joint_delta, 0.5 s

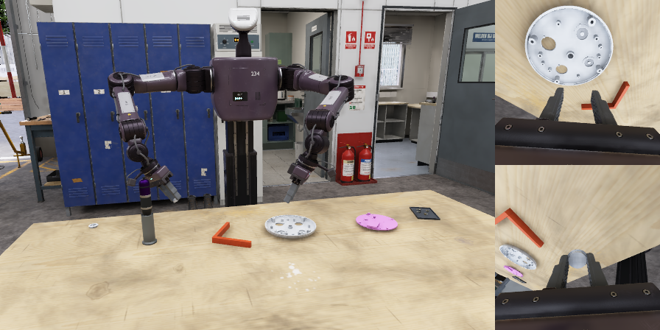R joints 81 78 -113 95 -49 28 -22, 400 -332 866, 0 56 -83, -77 -53 -36, 28. L joints 81 24 -103 67 -59 22 14, 547 58 881, -12 -41 -91, 86 -50 11, 43. Torso joints 783. Base. Camera 1615 -292 1273, -95 18 -24, 19 98 -2

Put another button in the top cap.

R343436604472720736929496 L405576548525662733227504 T502
